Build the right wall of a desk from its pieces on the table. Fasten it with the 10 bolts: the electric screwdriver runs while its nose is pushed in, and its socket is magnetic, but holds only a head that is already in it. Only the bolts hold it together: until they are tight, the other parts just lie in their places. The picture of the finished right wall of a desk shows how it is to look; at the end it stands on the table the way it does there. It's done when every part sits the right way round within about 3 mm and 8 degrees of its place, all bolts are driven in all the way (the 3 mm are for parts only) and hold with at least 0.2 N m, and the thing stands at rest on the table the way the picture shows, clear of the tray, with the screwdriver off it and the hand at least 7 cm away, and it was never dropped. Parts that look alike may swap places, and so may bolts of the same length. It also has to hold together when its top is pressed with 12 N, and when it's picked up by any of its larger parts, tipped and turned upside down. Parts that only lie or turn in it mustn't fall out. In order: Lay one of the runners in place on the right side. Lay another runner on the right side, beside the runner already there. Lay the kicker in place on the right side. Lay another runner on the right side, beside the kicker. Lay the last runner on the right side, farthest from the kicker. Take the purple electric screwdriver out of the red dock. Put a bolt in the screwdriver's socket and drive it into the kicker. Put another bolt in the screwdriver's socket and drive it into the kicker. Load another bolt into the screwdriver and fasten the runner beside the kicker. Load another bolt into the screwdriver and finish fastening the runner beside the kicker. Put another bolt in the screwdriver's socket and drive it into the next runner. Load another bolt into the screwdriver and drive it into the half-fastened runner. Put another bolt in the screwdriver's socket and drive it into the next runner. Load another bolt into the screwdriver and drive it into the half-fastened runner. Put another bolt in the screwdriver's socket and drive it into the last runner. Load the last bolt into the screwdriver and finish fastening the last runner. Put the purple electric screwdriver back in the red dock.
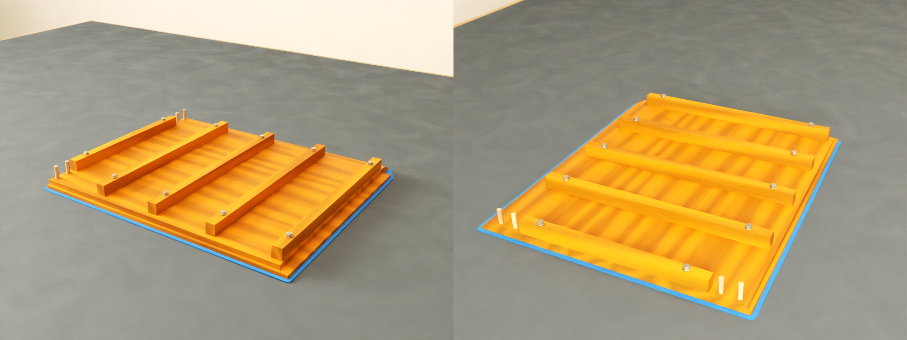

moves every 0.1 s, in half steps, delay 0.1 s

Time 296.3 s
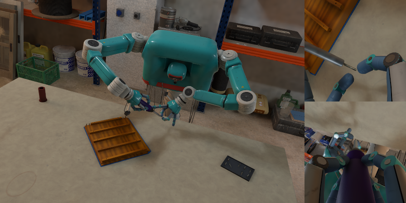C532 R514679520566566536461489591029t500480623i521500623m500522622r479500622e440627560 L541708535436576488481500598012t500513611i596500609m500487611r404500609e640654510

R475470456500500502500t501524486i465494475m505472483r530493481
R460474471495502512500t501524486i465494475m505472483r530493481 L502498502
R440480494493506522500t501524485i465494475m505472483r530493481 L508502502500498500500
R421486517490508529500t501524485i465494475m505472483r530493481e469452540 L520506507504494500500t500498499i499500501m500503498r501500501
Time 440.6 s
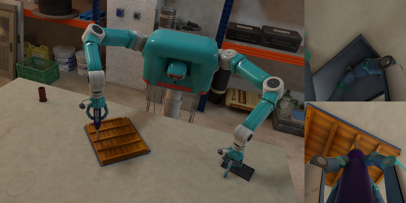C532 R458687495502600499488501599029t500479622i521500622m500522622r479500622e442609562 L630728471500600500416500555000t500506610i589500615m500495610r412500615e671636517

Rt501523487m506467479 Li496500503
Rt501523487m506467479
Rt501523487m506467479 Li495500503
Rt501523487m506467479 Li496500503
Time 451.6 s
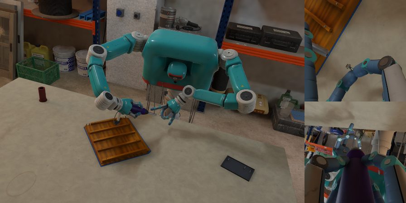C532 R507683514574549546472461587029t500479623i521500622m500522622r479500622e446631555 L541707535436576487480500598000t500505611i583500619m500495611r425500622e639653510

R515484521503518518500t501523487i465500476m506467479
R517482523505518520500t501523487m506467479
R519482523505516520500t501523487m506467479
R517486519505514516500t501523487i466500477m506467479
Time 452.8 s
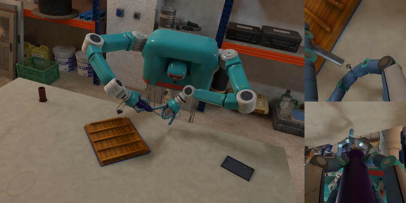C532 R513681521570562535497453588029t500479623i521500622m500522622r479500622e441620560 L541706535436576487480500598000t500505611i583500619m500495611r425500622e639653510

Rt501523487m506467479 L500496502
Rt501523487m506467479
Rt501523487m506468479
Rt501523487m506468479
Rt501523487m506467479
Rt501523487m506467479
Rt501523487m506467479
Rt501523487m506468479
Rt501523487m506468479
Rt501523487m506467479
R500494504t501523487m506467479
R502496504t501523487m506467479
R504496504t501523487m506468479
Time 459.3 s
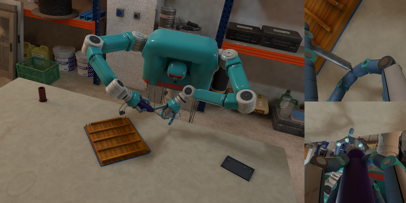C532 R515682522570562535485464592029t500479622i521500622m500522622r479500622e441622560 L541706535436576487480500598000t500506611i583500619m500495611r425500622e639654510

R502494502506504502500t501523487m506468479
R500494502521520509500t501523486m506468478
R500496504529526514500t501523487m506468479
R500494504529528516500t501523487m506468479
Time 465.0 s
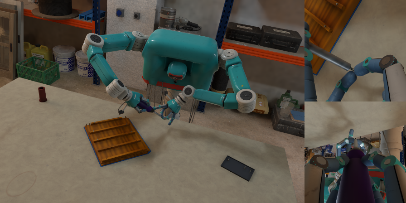C532 R515682522570563535498453588029t500479622i521500622m500522622r479500622e442620559 L541707535436576487480500598004t500509611i583500619m500492611r425500622e639653510

Rt501523487m506468479 Li510500493r488500494
Rt501523487m506468479 Li510500493r489500493
Rt501523487m506468479 Li508500494r489500492
Rt501523487m506468479
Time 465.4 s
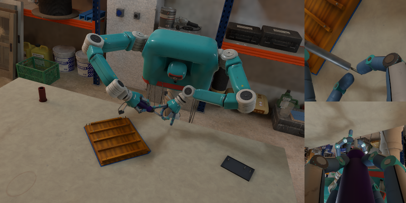C532 R515682522570563535498453588029t500479622i521500622m500522622r479500622e442620559 L541707535436576487480500598011t500512611i592500612m500488611r413500615e639653510

Rt501523487m506468479 Li503500497r493500495
Rt501523487m506468479
R496490500t501523487m506468479 Lr498500498
R492486498t501523487m506468479
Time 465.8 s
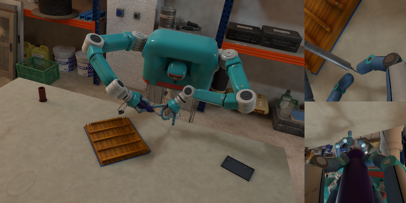C532 R515682522569563535498453588029t500479622i521500622m500522622r479500622e442620559 L541707535436576487480500598011t500512611i595500609m500487611r404500609e639653510

R485478491t501523487m506468479
R479472481t501523487m506468479 Lr497500498
R478470465t501523487m506468479
R477472448496498502500t501523487m506468479 Lr498500498
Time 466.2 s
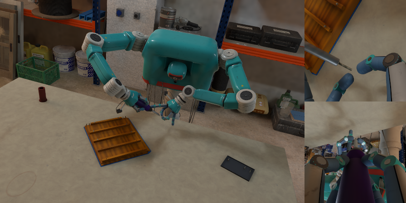C532 R511678518570563535498453588029t500479622i521500622m500522622r479500622e442619559 L541707535436576487480500598011t500512611i596500609m500487611r405500610e639653510

R464476440487496513500t501523487m506468479 L504498502
R450480439481492523500t501523487m506468479 L510502505m500501500
R435482444474490530500t501523487m506468479 L524508507t500498499i498500502m500504498r502500502
R427488447472490534500t501523487m506468479 L540508504504498498500t500495497i495500504m500507496r505500504
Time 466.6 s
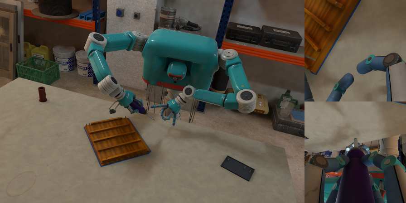C532 R502675505560574531499462593029t500479622i521500622m500522622r479500622e448615555 L542707535436576487480500598011t500512611i596500609m500488611r404500608e641654511

R425492447472488536500t501523487m506468479 L555484487508492493500i495500504m500507496r505500504
R427494447472486538500t501523487m506468479 L562460470513488491500t500501501i502500498m500498502r498500499
R425492449472486538500t501523487m506468479 L560450462515488491500
R427490449474486538500t501523487m506468479e523476491 L558456464515488489500i504500497e552422501
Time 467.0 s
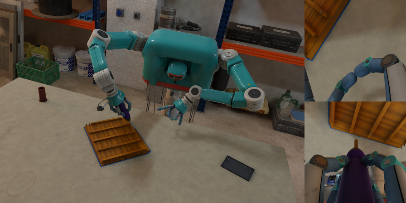C532 R485674492535592517497482598029t500479622i521500622m500522622r479500622e452610553 L554703531440580489474494596004t500509609i593500611m500492609r406500611e653643511

R425492449475486541500t501523487m506468479 L562462462513484487500t500501501
R431498454478486539500t501523487m506468479 L569468456515482487500
R450508465482490529500t501523487m506468479 L577478451517482487500
R471516478489494517500t501523487m506468479 L583486449517480485500e560442532
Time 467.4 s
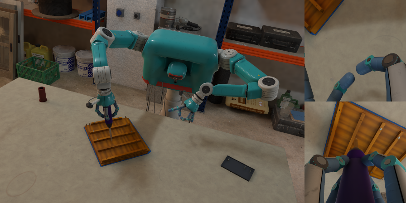C532 R469675481507600503490498599029t500479622i521500622m500522622r479500622e456608551 L569696522449586492462486591009t500511611i597500608m500489611r404500609e666629514

R488518493496496508500t501523487i465500475m506468479 L585490449517478483500
R496514500t501523487m506468479 L590494445517478481500
R500512506t501523487m506468479 L592498444517476481500
R500500502t501523487m506468479 L592498440515476483500
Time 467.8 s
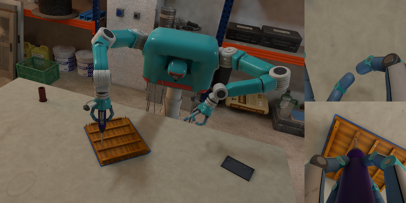C532 R466679479502600500488500599029t500479622i521500622m500522622r479500622e456609550 L588695510461592496446481582009t500511611i596500608m500489611r404500609e677619522

Rt501523487m506468479 L592506442515476483500
Rt501523487m506468479 L588514443513476481500
Rt501523487m506468479 L581518447511478483500
Rt501523487m506468479 L575522453511480485500
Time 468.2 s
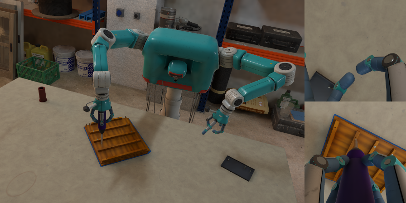C532 R466679479502600500488500599029t500479622i521500622m500522622r479500622e456609550 L608697497474597500429481568009t500511611i596500608m500489611r404500609e683618526

Rt501523487m506468479 L567528460509482485500
Rt501523487m506468479 L560536466507482486500
Rt501523487m506468479 L560548464507482486500
Rt501523487m506468479 L560556464507484486500
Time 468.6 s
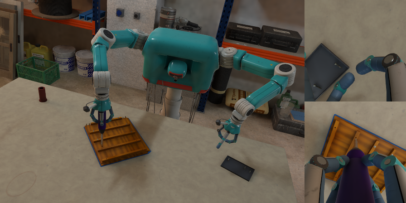C532 R466680479502600500488500599029t500479622i521500622m500522622r479500622e456609550 L622705488484599504419484556009t500511611i596500608m500489611r404500609e683622526

R502494502t501523487m506468479 L546558473503488490500
Rt501523487m506468479 L529552484500492494500e487522487
Rt501523487m506468479 L514536495500496496500
Rt501523487m506468479 L504520498
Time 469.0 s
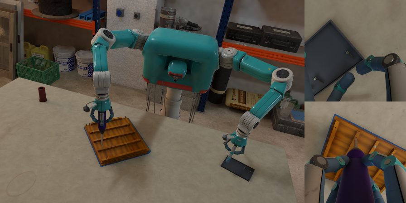C532 R466680479502600500488500599029t500479622i521500622m500522622r479500622e456610550 L631718483490599507414488549009t500511611i596500608m500489611r404500609e680627524

Rt501523487m506468479 L500508500
Rt501523487m506468479
Rt501523487m506468479
Rt501523487m506468479
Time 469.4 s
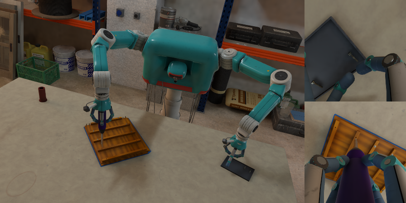C532 R466679479502600500488500599029t500479622i521500622m500522622r479500622e456610550 L631720483490599506413489549009t500511611i596500608m500489611r404500609e680628523

Rt501523487m506468479
Rt501523487m506468479
Rt501523487m506468479
Rt501523487m506468479
Rt501523487m506468479
Rt501523487m506468479
Rt501523487m506468479
Rt501523487m506468479
Rt501523487m506468479
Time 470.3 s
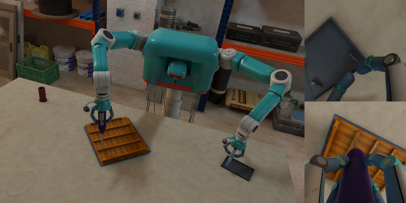C532 R466680479502600500488500599029t500479622i521500622m500522622r479500622e456610550 L631720483490599506413489549009t500511611i596500608m500489611r404500609e680628523

Rt501523487m506468479
Rt501523487m506468479
Rt501523487m506468479
Rt501523487m506468479
Rt501523487m506468479
Rt501523487m506468479
Rt501523487m506468479
Rt501523487m506468479
Rt501523487m506468479
Rt501523487m506468479
Rt501523487m506468479
Rt501523487m506468479
Rt501523487m506468479
Rt501523487m506468479
Rt501523487m506468479
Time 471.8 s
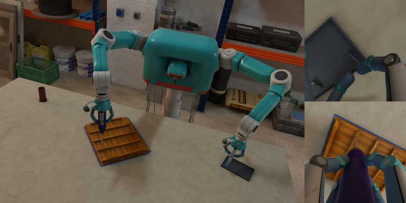C532 R466679479502600500488500599029t500479622i521500622m500522622r479500622e456610550 L631720483490599506413489549009t500511611i596500608m500489611r404500609e680628523

R498500502t501523487m506468479 L500502502500502500500
R498504500t501523487m506468479 L500512502500506500500
R500504500t501523487m506468479 L498522502500510502500
R502502500t501523487m506468479 L498528502500510502500
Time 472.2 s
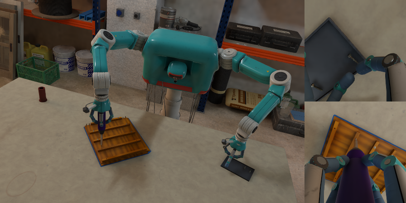C532 R466681479502600500488500599029t500479622i521500622m500522622r479500622e456611550 L631723483490599507416488552009t500511611i596500608m500489611r404500609e679630523

R502502502t501523487m506468479 L500526502500508500500
R500500504t501523487m506468479 L502518502500506500500
R500498504t501523487m506468479 L500512502
Rt501523487m506468479 L500508502
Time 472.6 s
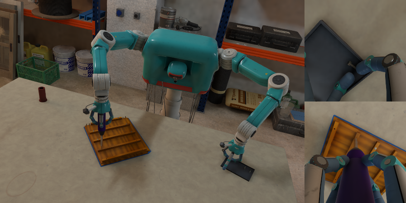C532 R466682479502600500488500599029t500479622i521500622m500522622r479500622e456611550 L631728483490599508418488556009t500511611i596500608m500489611r404500609e678633522

R502498502t501523487m506468479 L500504502
Rt501523487m506468479 L500502502
R502500502t501523487i465500476m506468479 Lt500501501
R502500502t501523487m506468479
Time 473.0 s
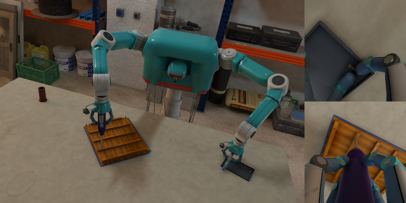C532 R466682479502600500488501599029t500479622i521500622m500522622r479500622e456612549 L631728483490599507418488556007t500510610i596500608m500490610r404500609e678633522

Rt501523487m506468479
Rt501523487m506468479 Lt500501502m500498502
Rt501523487m506468479
Rt501523487m506468479 Lt500502502
Rt501523487m506468479
Rt501523487m506468479 Lm500498502
Rt501523487m506468479 Lt500503502
Rt501523487m506468479 Lm500497503
Rt501523487m506468479 Lt500503503
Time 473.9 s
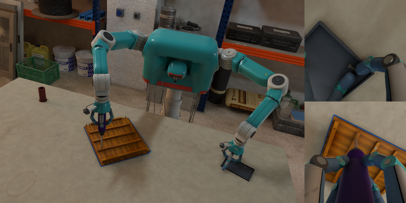C532 R466682479502600500488501599029t500479622i521500622m500522622r479500622e456612549 L631728483490599507418488556007t500510611i596500608m500490611r404500609e678633522

Rt501523487m506468479
Rt501523487m506468479
Rt501523487m506468479
Rt501523487m506468479 Lm500496503
Rt501523487m506468479 Lt500500502m500500502
R500496500t501523487m506468479 Lt500496501m500504501
R502492500t501523487m506468479 Lt500496500
R502490500t501523487m506468479 Lt500495500m500505500
Rt501523487m506468479
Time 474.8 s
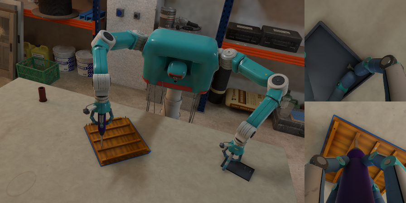C532 R466682479502600500488500599029t500479622i521500622m500522622r479500622e457611549 L631728483490599507418488556000t500506611i596500608m500494610r404500609e678633522

Rt501523487m506468479 L502500502t500498499i499500501m500502499r501500501
R500494502t501523487m506468479 L506500500498500498500t500497497i497500503m500504496r504500504
R500496502t501523487m506468479 L510500497496500494500i495500504r505500504
R500498502t501523487m506468479 L514498493495500492500i495500504m500504497r505500504
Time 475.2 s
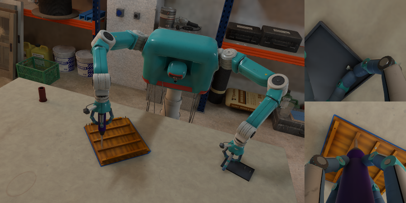C532 R466682479502600500488500599029t500479622i521500622m500522622r479500622e456611549 L631728482491599506418489556000t500506611i595500610m500494610r406500610e678633521

Rt501523487m506468479 L515496491493500492500i496500503r505500504
R500498502t501523487m506468479 L515496491493500490500i495500504m500506496r505500504
R502498502t501523487m506468479 L510496493495500492500t500496497i495500504m500507496r506500504
R502498502t501523487m506468479 L508498497496500494500m500506496r504500503
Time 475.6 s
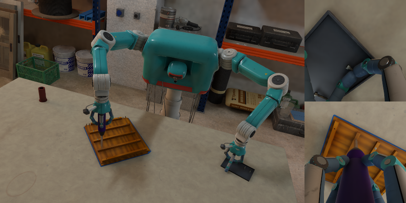C532 R466683479502600500488500599029t500479622i521500622m500522622r479500622e456612549 L635728480498600502418498557000t500505611i589500614m500494610r412500615e677632521

Rt501523487m506468479 L506498498t500499499i501500499m500502499r501500500
Rt501523487m506468479 Lt500501500i504500497m500499500r498500498
Rt501523487m506468479 Lt500502500m500498500
Rt501523487m506468479 Lt500504500m500496500r499500500
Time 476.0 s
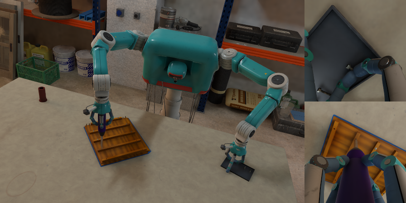C532 R466683479502600500488500599029t500479622i521500622m500522622r479500622e456612549 L635728479500600501418500557000t500506611i589500615m500494610r412500615e677632521

R500494502t501523487m506468479 Li501500499r499500500
Rt501523487m506468479 Lr499500500
Rt501523487m506468479 Li499500501
Rt501523487m506468479 Lt500501500i502500498m500499500r497500498
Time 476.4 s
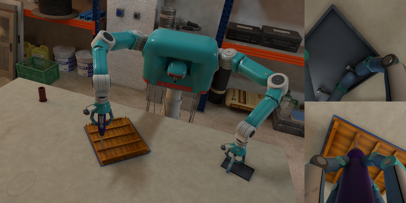C532 R466683479502600500488500599029t500479622i521500622m500522622r479500622e456612549 L635728479500600501418500557006t500510611i591500613m500491610r411500614e677632521

Rt501523487m506468479 L500498502t500501500i503500497
Rt501523487m506468479 L500502502t500498501i505500496m500502501r493500494
Rt501523487m506468479 Lt500495501m500504501
Rt501523487m506468479 Lt500496501
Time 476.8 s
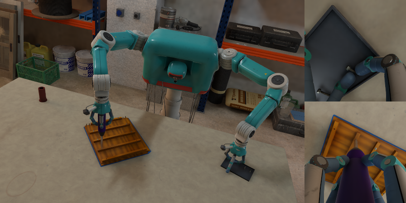C532 R466683479502600500488500599029t500479622i521500622m500522622r479500622e456612549 L635728479500600501418500557002t500507611i593500611m500492611r405500610e677632521

Rt501523487m506468479 Lt500496500m500504500
Rt501523487m506468479 Lt500500499m500501500
Rt501523487m506468479 Lt500498498i500500499m500504497r501500501
Rt501523487m506468479 Li498500502m500505496r504500503
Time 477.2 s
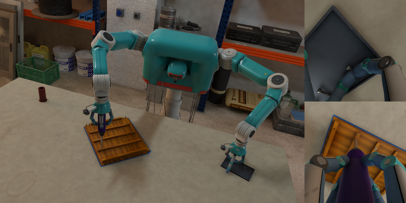C532 R466683479502600500488500599029t500479622i521500622m500522622r479500622e456612549 L635728479500600501418500557000t500506610i595500610m500494610r404500609e677632521

Rt501523487m506468479 Lt500497498i497500503m500504497r505500504
Rt501523487m506468479 Li497500502r505500504
Rt501523487m506468479 Li497500502r505500504
Rt501523487m506468479 Li497500502r505500504
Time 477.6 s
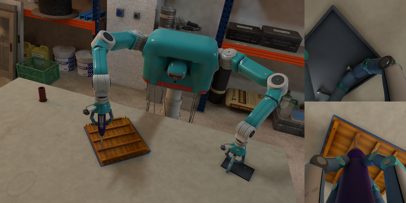C532 R466683479502600500488500599029t500479622i521500622m500522622r479500622e456612549 L635728479500600501418500557000t500505610i591500613m500494610r410500613e677632521

Rt501523487m506468479 Li495500503r505500503
Rt501523487m506468479 Li495500504r503500502
Rt501523487m506468479 Li495500504r503500502
Rt501523487m506468479 Li495500503m500505497r505500503
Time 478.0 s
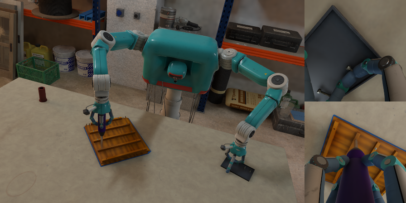C532 R466683479502600500488500599029t500479622i521500622m500522622r479500622e456612549 L635728479500600501418500557000t500505610i589500614m500494610r411500614e677632521

Rt501523487m506468479 Lt500497498i498500501m500506496r506500504
Rt501523487m506468479 Lt500496498i497500502
R502498502t501523487m506468479 L502496504i494500504
R502502502t501523487m506468479 L502490504i494500504
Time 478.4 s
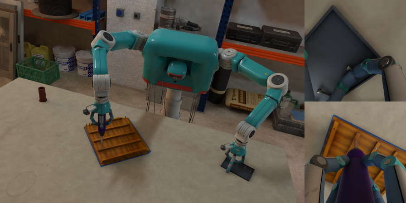C532 R466683479502600500488500599029t500479622i521500622m500522622r479500622e456612549 L635728479500600501418500557000t500505610i588500615m500494610r413500616e677632521

R500504502t501523487m506468479 L498476504r506500504
R500504502t501523487m506468479 L494458506498500502500i494500503r506500503
R500504502t501523487m506468479 L481444513498504504500i495500503m500507495r505500503
R502502502t501523487m506468479 L464438524500510508500i495500503
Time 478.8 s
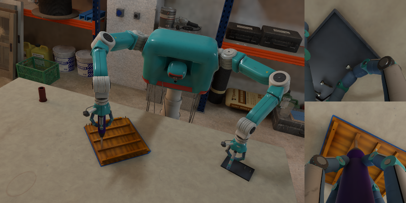C532 R466686479502600500488500599029t500479622i521500622m500522622r479500622e456613549 L633721481499600500418499558000t500505610i581500619m500494610r420500620e679628522

R500502502t501523487m506468479 L450436533497512512500i495500502r504500502
R500504502t501523487m506468479 L442438536497514512500i497500501r502500501
R500506504t501523487m506468479 L442448538497514512500i498500501e500472504
R500508504t501523487m506468479e500504500 L440454538495514514500i498500501r501500500
